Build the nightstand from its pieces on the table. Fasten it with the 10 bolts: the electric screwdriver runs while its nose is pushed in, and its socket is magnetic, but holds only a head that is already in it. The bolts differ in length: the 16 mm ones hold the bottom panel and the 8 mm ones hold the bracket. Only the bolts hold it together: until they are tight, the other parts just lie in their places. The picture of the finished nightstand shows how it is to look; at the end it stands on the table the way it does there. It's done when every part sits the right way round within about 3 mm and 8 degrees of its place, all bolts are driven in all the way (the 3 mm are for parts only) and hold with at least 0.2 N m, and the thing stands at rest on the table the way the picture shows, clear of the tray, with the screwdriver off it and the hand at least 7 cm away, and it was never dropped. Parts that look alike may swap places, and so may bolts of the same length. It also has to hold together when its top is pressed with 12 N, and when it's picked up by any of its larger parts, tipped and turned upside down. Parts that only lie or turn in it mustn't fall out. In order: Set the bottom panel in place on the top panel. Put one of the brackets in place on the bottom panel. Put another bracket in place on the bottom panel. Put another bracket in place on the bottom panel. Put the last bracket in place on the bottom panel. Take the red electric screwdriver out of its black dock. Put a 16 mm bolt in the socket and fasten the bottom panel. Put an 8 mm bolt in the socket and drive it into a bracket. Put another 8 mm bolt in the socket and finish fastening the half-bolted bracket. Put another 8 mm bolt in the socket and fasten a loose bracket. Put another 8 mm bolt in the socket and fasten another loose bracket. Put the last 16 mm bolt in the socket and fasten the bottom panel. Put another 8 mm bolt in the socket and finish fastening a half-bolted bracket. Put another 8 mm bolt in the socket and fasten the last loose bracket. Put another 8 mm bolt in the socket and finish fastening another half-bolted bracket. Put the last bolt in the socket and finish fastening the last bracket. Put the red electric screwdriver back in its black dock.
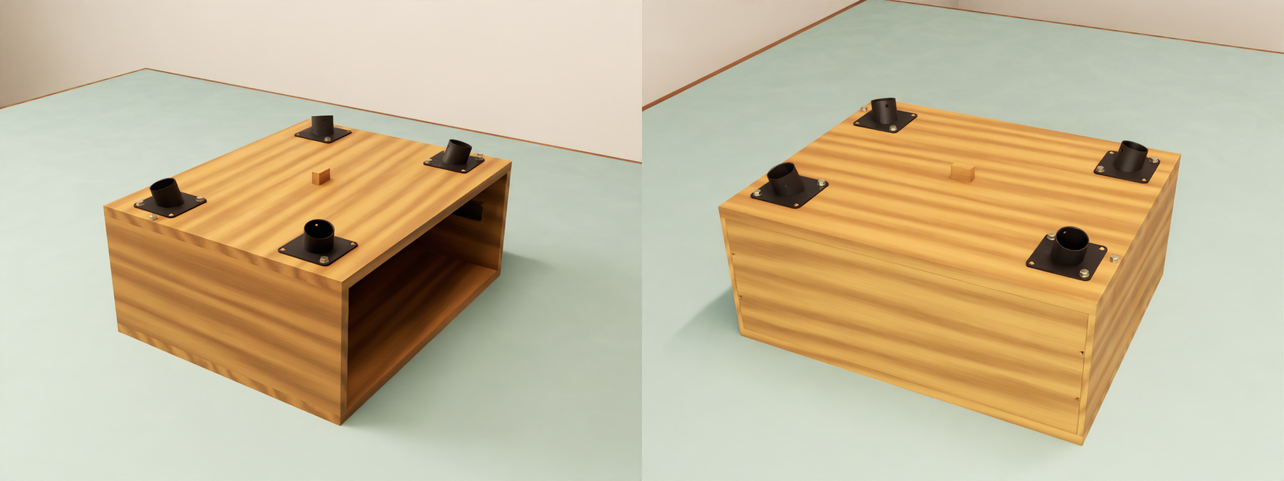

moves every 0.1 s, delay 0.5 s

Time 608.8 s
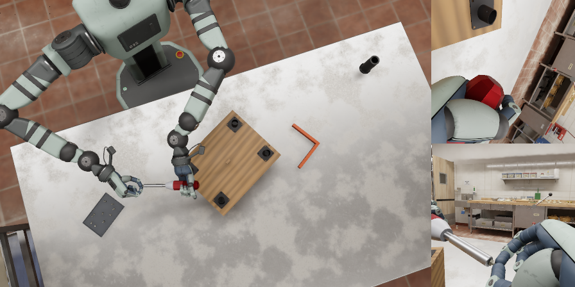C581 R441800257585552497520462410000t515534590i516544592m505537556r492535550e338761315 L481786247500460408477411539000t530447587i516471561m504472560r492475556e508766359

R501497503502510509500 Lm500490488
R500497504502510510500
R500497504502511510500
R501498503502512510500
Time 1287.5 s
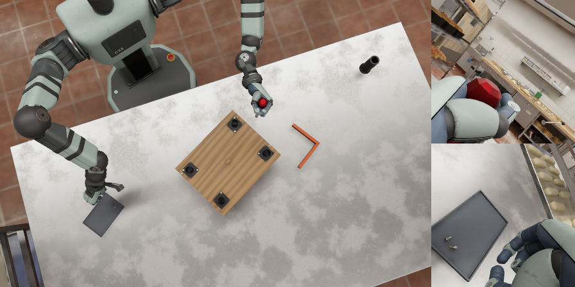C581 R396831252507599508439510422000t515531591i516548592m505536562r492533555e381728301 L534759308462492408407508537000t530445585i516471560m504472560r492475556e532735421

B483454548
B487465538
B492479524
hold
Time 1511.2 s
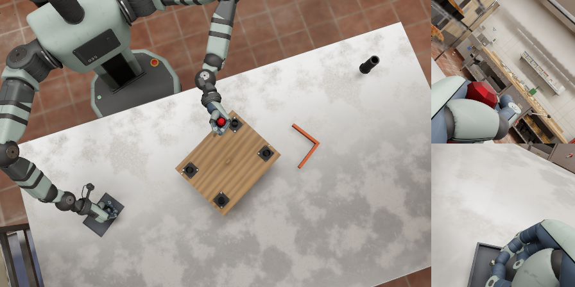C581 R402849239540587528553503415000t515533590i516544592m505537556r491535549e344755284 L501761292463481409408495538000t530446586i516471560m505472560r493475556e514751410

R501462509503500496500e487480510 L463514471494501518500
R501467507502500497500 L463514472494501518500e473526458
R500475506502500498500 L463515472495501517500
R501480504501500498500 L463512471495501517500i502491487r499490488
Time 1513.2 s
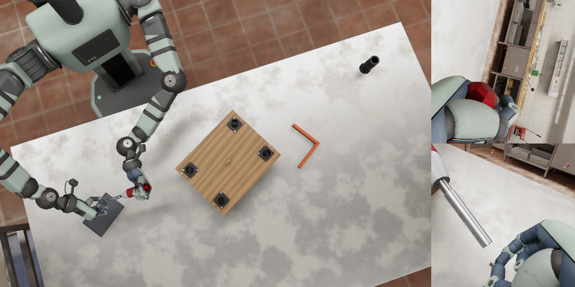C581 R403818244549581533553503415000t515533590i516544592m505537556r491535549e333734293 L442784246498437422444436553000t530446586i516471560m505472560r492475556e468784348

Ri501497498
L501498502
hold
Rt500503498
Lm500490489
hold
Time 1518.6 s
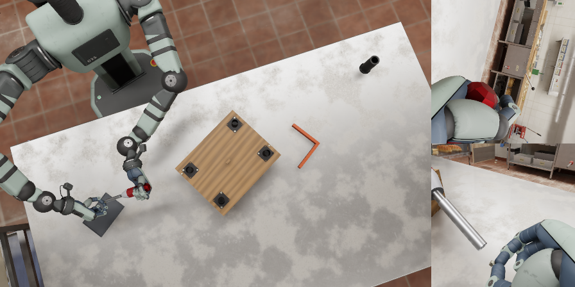C581 R403817244560569541554504416000t515533590i516544592m505537556r491535549e328741292 L442784246498437422445436553000t530446586i516471560m504472559r493475556e468784348

R500498501507500489500 Li502491488
R500498502507501489500
R499498502507501489500
R500498502506500491500
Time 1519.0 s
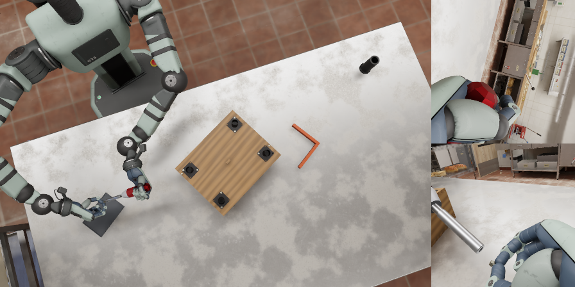C581 R403816245570554547554504416000t515533590i516544592m505537556r491535549e324750290 L442784246498437422445435553000t530446586i516471560m504472559r493475556e469784348

R500498502505500493500
R500498502503500494500
R500499502502500496500 Lm500491489
hold
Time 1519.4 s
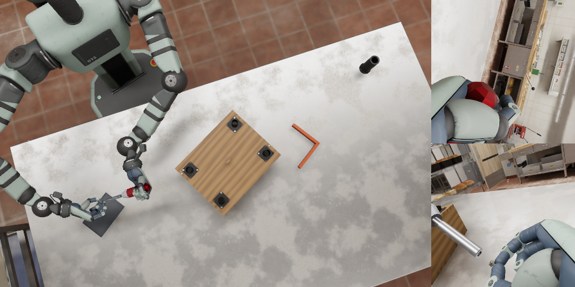C581 R403816245577536552554505416000t515533590i516544592m505537556r491535549e322759290 L442784246498437422445435553000t530446586i516471560m505472560r493475556e469784348

hold
R500498502
hold
hold
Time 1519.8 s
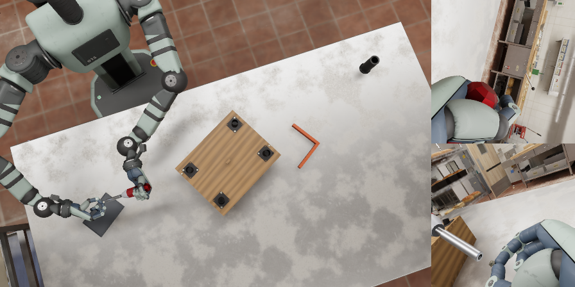C581 R403815245581523554555505416000t515533590i516544592m505537556r491535549e322766289 L442784246498437422445435553000t530446586i516471560m505472560r493475556e469784348

hold
hold
Lm499490489
Li502491487
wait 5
Lm500491489
hold
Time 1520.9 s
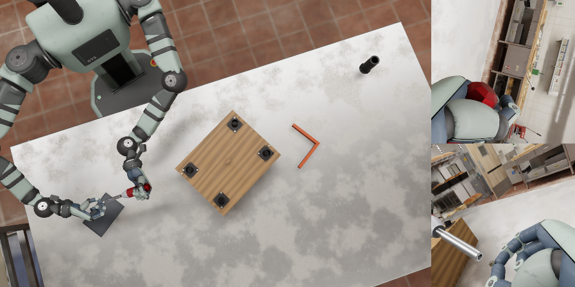C581 R403815245581521554555505416000t515533590i516544592m505537556r491535549e322767289 L442784246498437422445436553000t530446586i516471560m504472559r493475556e469784348

hold
Lm501490489
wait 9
Lm500490489
hold
hold
hold
Lm499490490
hold
hold
hold
hold
hold
hold
Lm500491489
R500498502499501499500
R500498502498501499500
R500499503497501499500 Lm501490489
R500498503495502499500
R500498502493504498500
R501497502491504497500
R501498503490504497500
R500498502490504497500
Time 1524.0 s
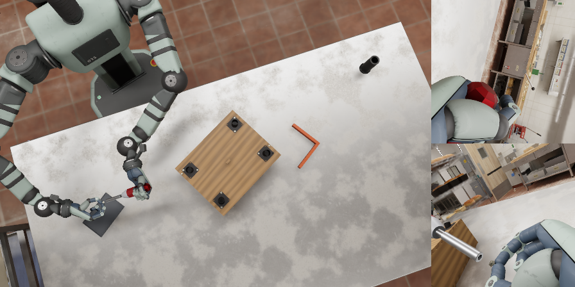C581 R403815245582521553554503416000t515533590i516544592m505537556r491535549e322767289 L442784246498437422445436553000t530446586i516471560m504472559r493475556e469784348

R500498502492504497500
R500498502494503498500
R500498503495502499500
R500499503497501499500 Lr499490487
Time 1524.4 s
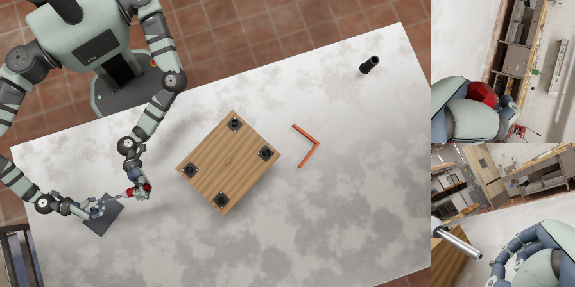C581 R403815245585524547550494414000t515533590i516544592m505537556r491535549e321767290 L442784247498437422445436553000t530446586i516471560m505472559r493475556e469784348

Lm499490489
R500498501
hold
hold
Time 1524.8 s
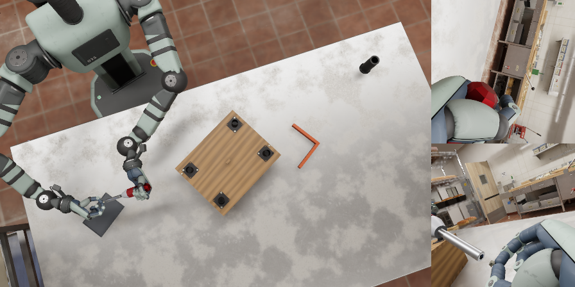C581 R403815244588526540545481413000t515533590i516544592m505537556r491535549e320767290 L442784246498437422445436553000t530446586i516471560m505472559r493475556e469784348

hold
Rt501504499
R500499502
hold
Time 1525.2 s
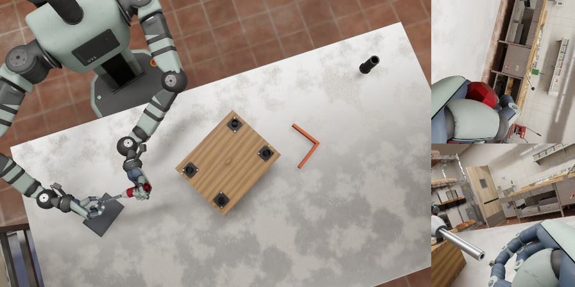C581 R403815245589526538544479413000t515533590i516544592m505537556r491535549e320768290 L442784246498437422445436553000t530446586i516471560m504472559r492475556e469784348

Rt501503498 Lm501490489
hold
hold
hold
Lr499490488
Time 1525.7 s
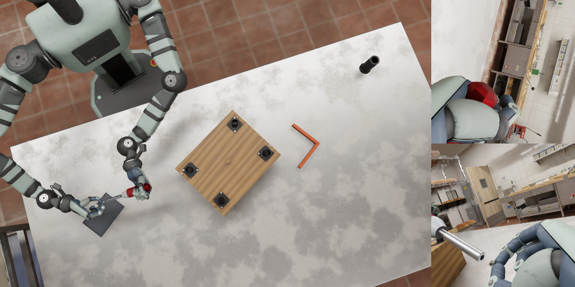C581 R403815245589526538544479413000t515533590i516544592m505537556r491535549e320768290 L442784246498437422445436553000t530447586i516471560m504472559r492475556e469784348

hold
hold
hold
hold
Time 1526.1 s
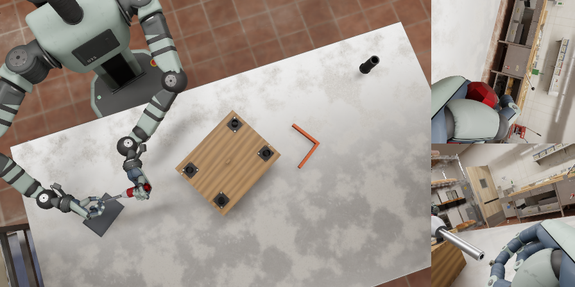C581 R403815245589526538544479413000t515533590i516544592m505537556r491535549e320768290 L442784246498437422445436553000t530446586i516471560m505472559r492475556e469784348

Lm500490489
hold
hold
hold
Li501491488m499490489
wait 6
Lm501490489
hold
Li502491488
hold
hold
hold
hold
hold
Lr500490488
hold
hold
hold
Rt500504498
Lm499490489r499490488
hold
hold
hold
hold
hold
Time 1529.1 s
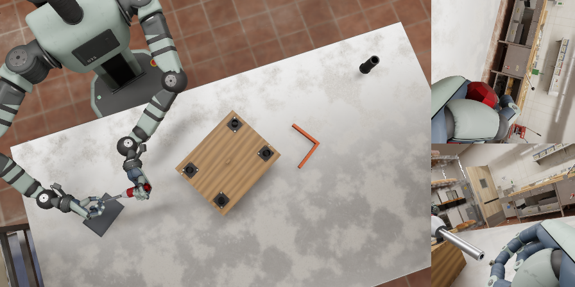C581 R403815245589526538544479413000t515533590i516544592m505537556r491535549e320768290 L442784246498437422445436553000t530446586i516471560m505472559r493475556e469784348

hold
Lm500490489
Li502491487
R501498502
R502497503500500501500 Lm501490489
R503495503501499501500
R503494503502498502500
R504495504
R504497503
R504499502 Lr499490488
R503499501
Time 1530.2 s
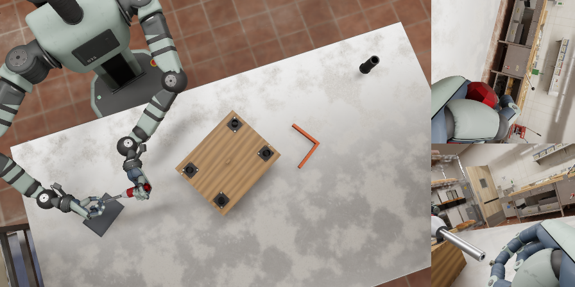C581 R404814245589526538544479413000t515533590i516544592m505537556r491535549e320767290 L442784246498437422445436553000t530446586i516471560m504472559r493475556e469784348

R502499501
R502499501
R502499502500501502500
R501498502500503506500 Lm499490490
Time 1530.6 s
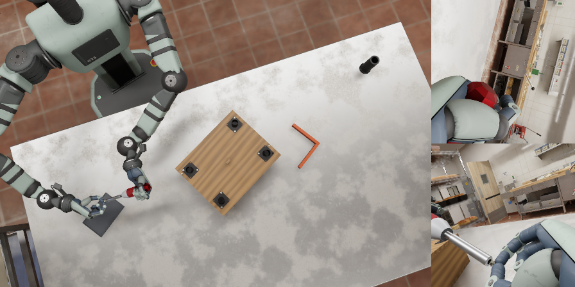C581 R405813245587527541546482413000t515533590i516544592m505537556r491535549e320765290 L442784247498437422445436553000t530447586i516471560m505472559r493475556e469784348

R500497502500505508500
R500497503500506510500
R500497503500506512500
R500497503500507513500i500498499
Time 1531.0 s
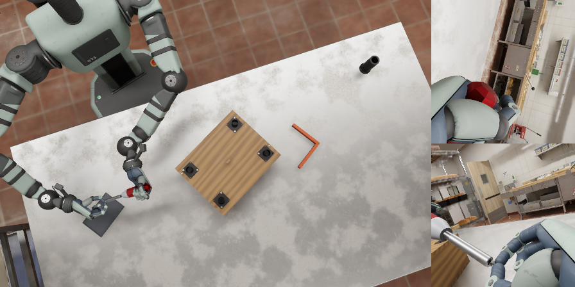C581 R406813245587527541546482413000t515533590i516544592m505537556r491535549e321766290 L442784246498437422445436553000t530447586i516471560m505472559r493475556e469784348

R500497502500507513500
R500497503500507513500 Lm500491489
R500497503500507513500
R500497503501507513500
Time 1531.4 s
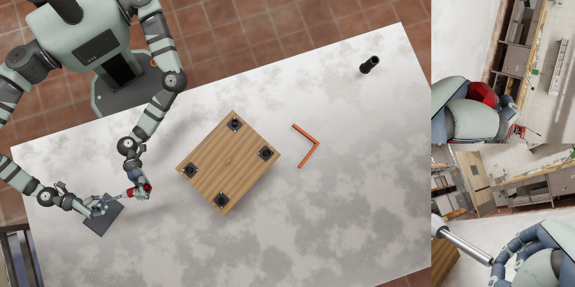C581 R406813245586536535542487410000t515533590i516544592m505537556r491535549e318759292 L442784246498437422445436553000t530447586i516471560m504472560r493475556e469784348

R501497502504504512500
R501497502508500512500
R500498501510498510500
R500498501509498508500 Lm501490489
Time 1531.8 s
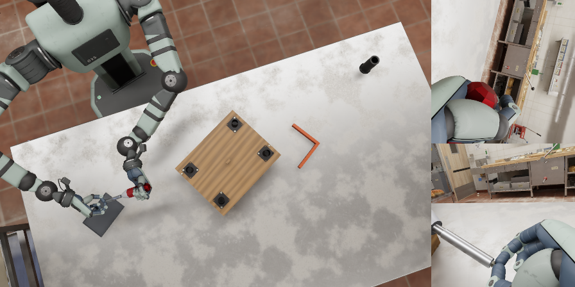C581 R406813245581552527534494406000t514533590i516544592m505537556r491535549e316750294 L442784246498437422445436553000t530447586i516471560m504472560r493475556e468784348

R500498501503501506500 Lr499490487
R500498503493505502500e499499502
R500498504487508499500
R499498504485509498500
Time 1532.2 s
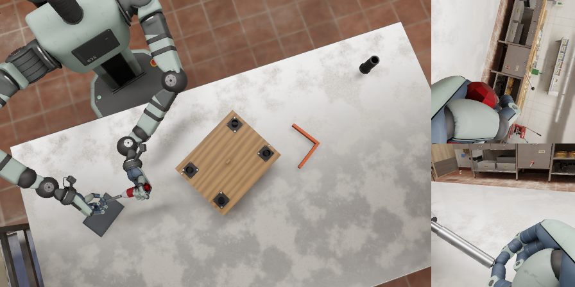C581 R406813246572564526529506404000t514533590i516544592m505537556r491535549e320741296 L442784247498437422445436553000t530447586i516471560m504472560r493475556e469784348

R500498503484509498500
R500500503485509499500
R500500503491507501500t501503498
R501499502499503503500
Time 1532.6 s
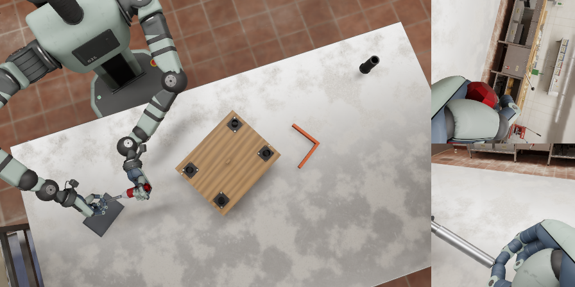C581 R406813245567569527526512404000t514533590i516544592m505537556r491535549e322737296 L442784246498437422445436553000t530447586i516471560m505472559r492475556e468784348

R501498502506500505500 Lm500491489
R500497501508498506500
R499497501507498505500
R496500500
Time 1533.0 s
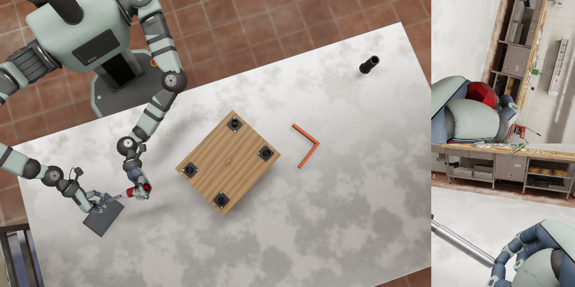C581 R405812245571571502513489401000t515534590i516544592m505537556r491535549e319739297 L442784247498437422445436553000t530447586i516471560m505472559r492475556e469784348

R494502500i500497498 Lm499490489
R494502500
R496501501500500500500t500502500
hold
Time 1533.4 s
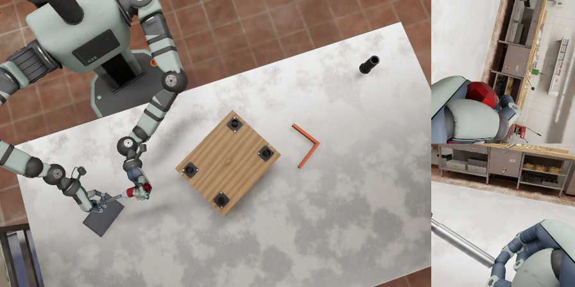C581 R405812246566575504512495401000t515534590i516544592m505537556r491535549e322735297 L442784247498437422445436553000t530447586i516471560m505472559r492475556e469784348

hold
Ri501497498
R500499501
Lm500490490
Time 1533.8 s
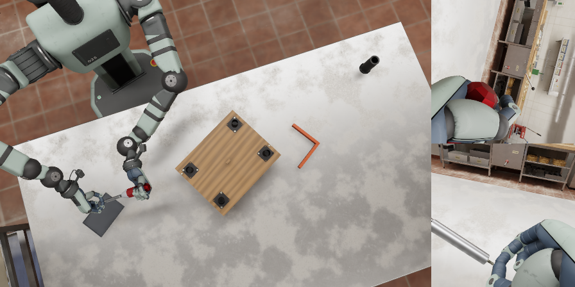C581 R403813245565576507513498401000t515535589i516543591m505537556r491535549e322735298 L441784246498437422445436553000t530447586i516471560m504472559r492475556e469785348

hold
hold
Lm501490489
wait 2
Lr499490488
hold
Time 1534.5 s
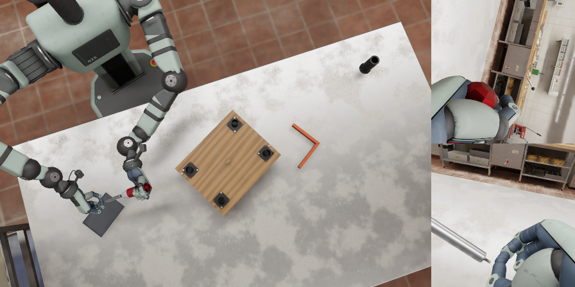C581 R403814245565576507513498401000t515535590i517544591m505537556r491535549e322735298 L442784246498437422445436553000t530447586i516471560m504472560r492475556e469785348

Li501491488
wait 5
Lm499491489
hold
Li502491488
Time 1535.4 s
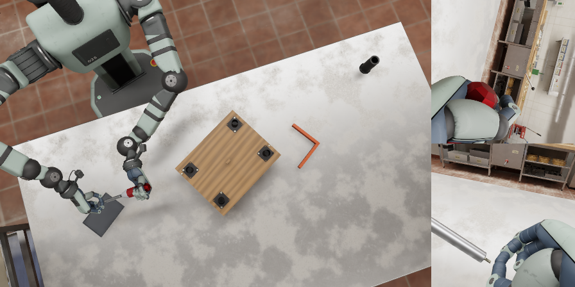C581 R403814245565576507513498401000t515535590i517544591m505537556r491535549e322735298 L442784246498437422445436553000t530447586i516471560m505472560r492475556e469785348

hold
hold
hold
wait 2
Lm501490489
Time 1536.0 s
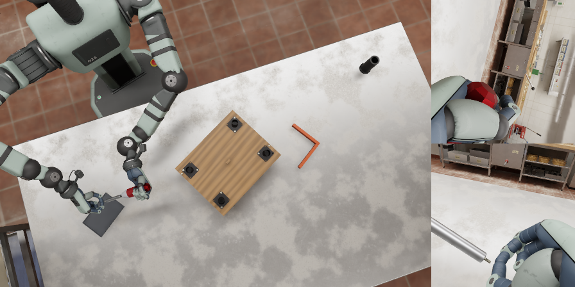C581 R403814245565576507513498401000t515535590i517544591m505537556r491535549e322735298 L442784246498437422445436553000t530447586i516471560m504472559r492475556e469785348

hold
hold
Lr500490488
hold
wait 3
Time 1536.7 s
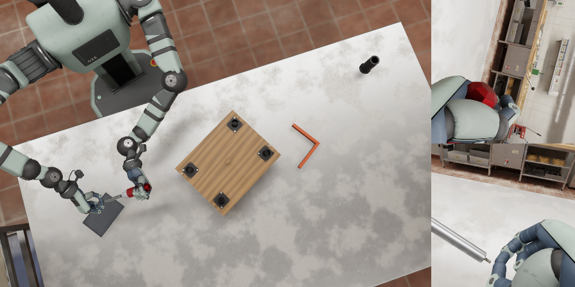C581 R403814245565576507513498401000t515535590i517544591m505537556r491535549e322735298 L442784246498437422445436553000t530447586i516471560m505472559r492475556e469785348

hold
hold
hold
Lm499490490
Lr499490488
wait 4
Lm500491489r499490487
hold
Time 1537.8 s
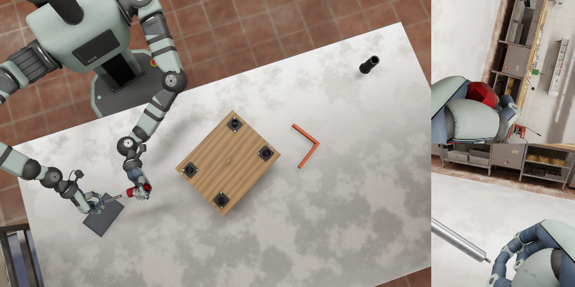C581 R403814245565576507513498401000t515535590i517544591m505537556r491535549e322735298 L442784246498437422445436553000t530447586i516471560m505472560r493475556e469785348

Li502491487
hold
hold
hold
Lm501490489
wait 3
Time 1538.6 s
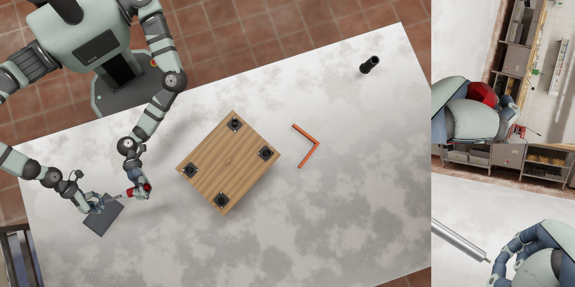C581 R403814245565576507513498401000t515535590i517544591m505537556r491535549e322735298 L442784246498437422445436553000t530447586i517471560m505472559r493475556e469785348

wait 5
Lm500491489
R499498502i500498499r500500501
R498497501t500499500i500500499m500499503r501499503 L501498502
R501494502499499501500t499496501i499504500m500500505r500499505 L505495503500500498500m499490489
R507492504498497503500i499505500m500500505 L512491505501501494500
R520490508496495505500m500500502r500499504 L522486508502502489500
R534488512494494508500t500498500m500500502 L532481510503502483500
R544487515493492510500 L539477512504503478500
R549487516492491511500 L543474513505504474500
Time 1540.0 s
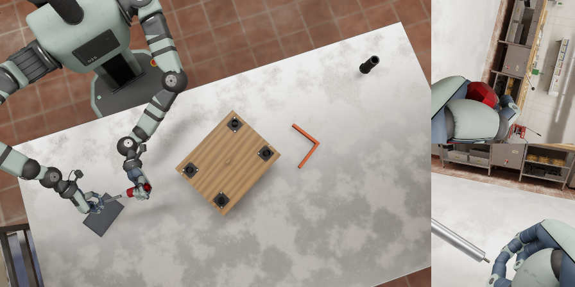C581 R402813245565576507513498401000t515535590i516544591m505537556r491535550e321735298 L442784247498437422445436553000t530447586i517471560m505472559r493475556e469784348

R550487516492491510500 L543473513506505472500
R550487516492491510500 L543472513506505471500m500490489
R549487516492491510500e552489508 L542472513505505471500
R550487517492491511500 L543472513505505471500
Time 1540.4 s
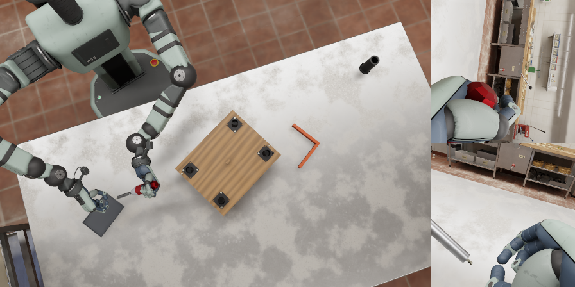C581 R410810247558581507519494402000t514531591i515548591m505537561r491534555e329729297 L450780249486441421436444553000t530447586i517471560m504472559r493475556e479779352

R550487517492491511500 L540474512505504473500m501490489
R551488517492491510500 L536476511505503476500
R551487516492491510500 L528480509504503482500
R550487516492492510500 L518486506503502488500
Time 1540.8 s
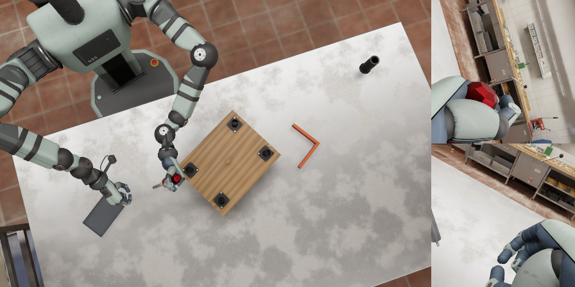C581 R431805253544590504534488407000t514531590i515549592m505537562r492533556e351721299 L467770253460458419422469554000t530447586i517471560m504472559r493475556e496764364

R547487515492492510500 L509491503502501492500
R542489513493492509500
R533491511495493507500
R521494508496496504500 L497499501
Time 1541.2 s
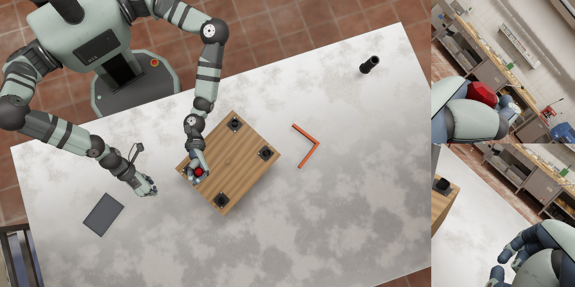C581 R453800260529596498549484414000t514531590i515549592m505537562r492533556e373717306 L484760258443483420419498558000t530447586i517471560m505472559r493475556e503751376

R510496504497498502500 Li501491488
R503498502 Lm500490490
hold
hold
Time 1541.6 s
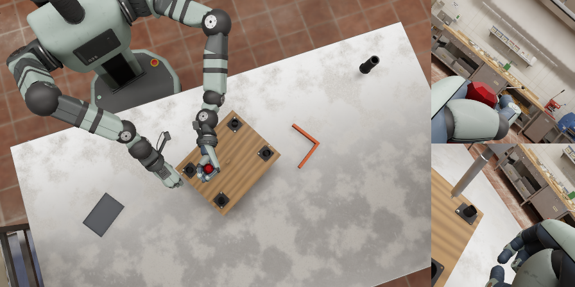C581 R473796265515598491561483423000t514531590i515549592m505537562r492533556e392720315 L490756259440492420420507560000t530447586i517471560m505472559r493475556e504747380

hold
hold
hold
Lm499491489
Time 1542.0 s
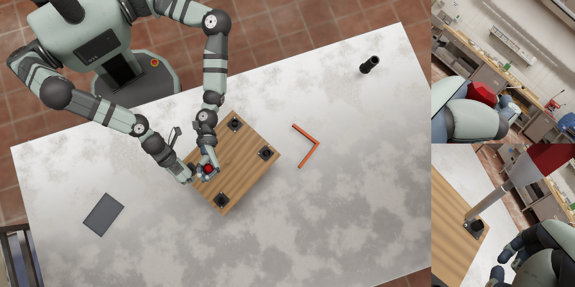C581 R479794267511599487565483426000t514531590i515549592m505537562r492533556e398722319 L490757259440492420420506560000t530447586i516471560m505472559r493475556e504747380

B501505500
B504514500
L500499501500500499500 B507526499
B510537499
L505500503 B512547500
Lm501490489 B514554500
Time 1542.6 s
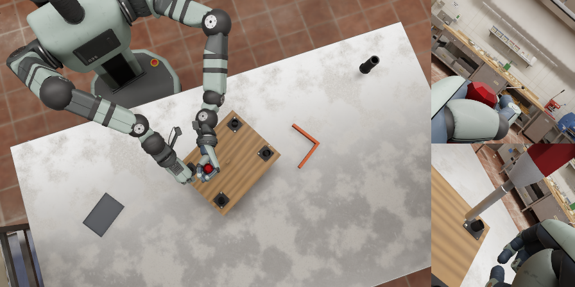C581 R480794267511599487565483426000t514531590i515549592m505537562r492533556e398722319 L490757259440492420420506560000t530447586i516471560m505472560r493475556e504747380

B516558499
R498498501500500500500 Li502491487 B516559499
B516558499
B515554499
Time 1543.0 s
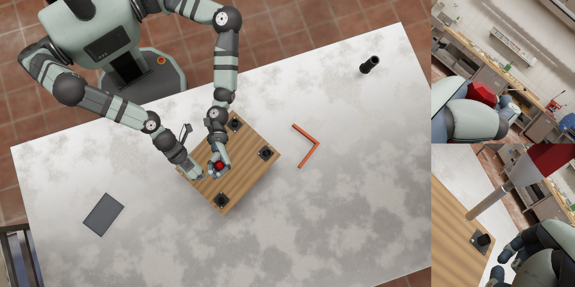C581 R491794271511599487565483426000t514531590i515549592m505537562r492533556e408722322 L501757262440493421420507560000t530447586i516471560m504472559r493475556e514747382

B513549499
B511541500
B508530500
B505519500
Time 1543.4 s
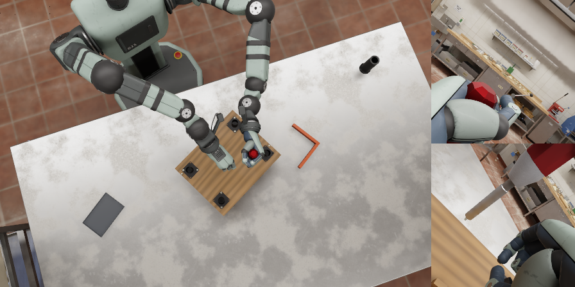C581 R516794279511599487565483426000t514531590i515549592m505537562r492533556e431722330 L526757271440492421420507560000t530447586i516471560m505472559r493475556e537747390

hold
hold
hold
hold
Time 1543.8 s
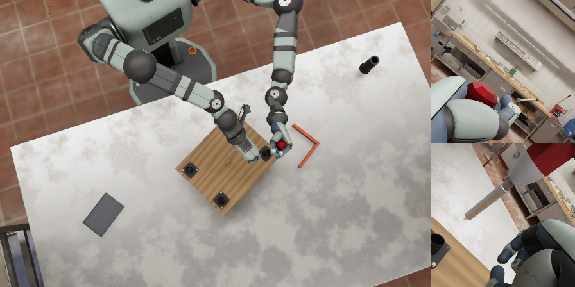C581 R536794285510599487565483426000t514531590i515549592m505537562r492533556e452722336 L546757277440492421420507560000t530447586i516471560m505472559r493475556e558747397

Lm500490489
hold
hold
hold
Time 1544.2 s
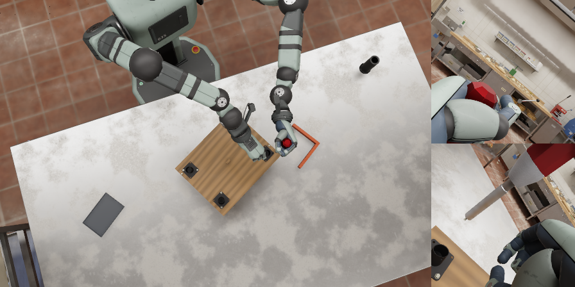C581 R537794286511599487565483426000t514531590i515549592m505537562r492533556e456722338 L548756278439493421421507560000t530447586i516471560m505472559r493475556e563747398

hold
hold
Lm499490489
hold
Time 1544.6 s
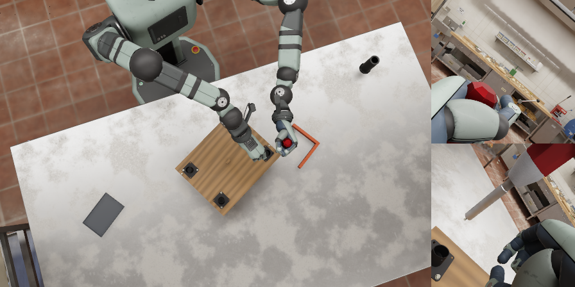C581 R538794286511599487565483426000t514531590i515549592m505537562r492533556e457722338 L549757278440492421420507560000t530447586i516471560m505472559r493475556e563747398

hold
hold
hold
hold
Lm501490489
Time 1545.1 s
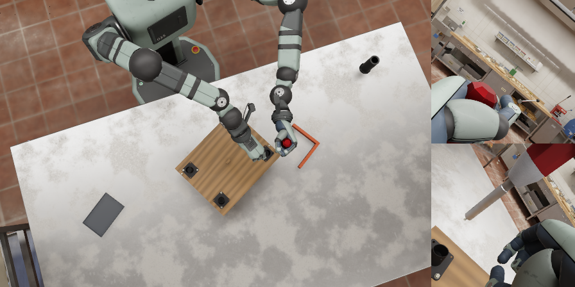C581 R538794286511599487565483426000t514531590i515549592m505537562r492533556e457722338 L548756278439492421420507560000t530447586i516471560m505472559r493475556e563747398

Li502491488
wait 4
R498501501 L498500501
R499505501 L499505501
R500511501 L499511501
R500516501 L499519501
R500518502 L499523501
R500516502 L499523501
